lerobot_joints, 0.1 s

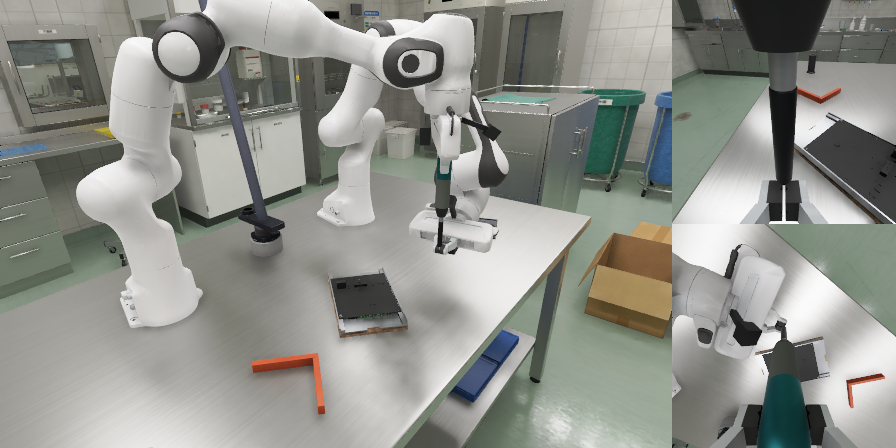R joints 30 22 16 88 -6 71 11, 548 100 341, 0 0 -100, 58 -81 -1, 31. L joints 7 25 3 133 102 69 22, 547 115 131, 16 -96 -23, -99 -17 0, 2. Camera 964 -655 585, -64 65 -41, 73 69 -5
{"right_j1.pos": 30.2, "right_j2.pos": 22.4, "right_j3.pos": 15.9, "right_j4.pos": 87.6, "right_j5.pos": -6.4, "right_j6.pos": 70.8, "right_j7.pos": 11.3, "right_grip.pos": 39, "left_j1.pos": 6.6, "left_j2.pos": 25.3, "left_j3.pos": 3.0, "left_j4.pos": 132.8, "left_j5.pos": 102.4, "left_j6.pos": 68.9, "left_j7.pos": 21.6, "left_grip.pos": 2}

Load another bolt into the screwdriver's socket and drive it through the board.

{"right_j1.pos": 30.1, "right_j2.pos": 22.6, "right_j3.pos": 15.9, "right_j4.pos": 87.1, "right_j5.pos": -6.3, "right_j6.pos": 71.1, "right_j7.pos": 11.1, "right_grip.pos": 0, "left_j1.pos": 6.6, "left_j2.pos": 25.3, "left_j3.pos": 3.0, "left_j4.pos": 132.8, "left_j5.pos": 102.4, "left_j6.pos": 68.9, "left_j7.pos": 21.7, "left_grip.pos": 1}
